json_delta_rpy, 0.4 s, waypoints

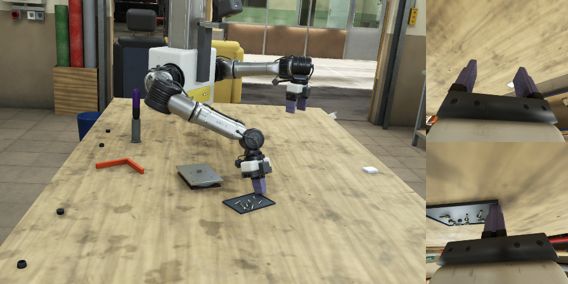R 598 -424 23, 34 -13 -93, 32 95 -2, 0. L 557 -21 224, 0 -1 -100, 21 98 -1, 72. Base. Camera 1115 -1735 633, -45 84 -31, 87 49 6

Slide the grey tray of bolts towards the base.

{"right": {"position": {"x": -17.7, "y": 68.0, "z": -12.2}, "rotation": {"roll": 2.6, "pitch": 4.9, "yaw": 5.7}}, "left": {"position": {"x": -0.2, "y": -0.2, "z": -0.7}, "rotation": {"roll": 0.2, "pitch": 0.1, "yaw": 0.0}}}
